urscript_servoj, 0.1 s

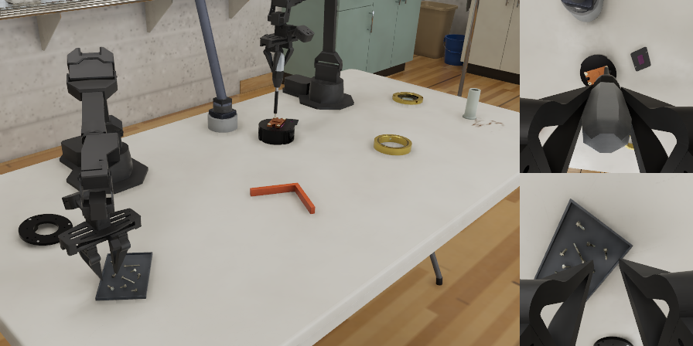R joints -31 34 75 0 72 151, 488 -725 45, -1 0 -100, -2 -100 0, 30. L joints 75 5 85 0 89 -98, 158 92 220, 0 -3 -100, -11 99 -3, 33. Camera 1310 -1138 703, -63 63 -45, 70 71 2
servoj([-0.5354, 0.5869, 1.3112, -0.0041, 1.2486, 2.6278]) # right
rq_move(140) # right
servoj([1.3144, 0.0855, 1.4791, 0.0037, 1.5487, -1.7188]) # left
rq_move(127) # left

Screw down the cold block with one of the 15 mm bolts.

servoj([1.3148, 0.0854, 1.4848, 0.0037, 1.5433, -1.7184]) # left
rq_move(144) # left
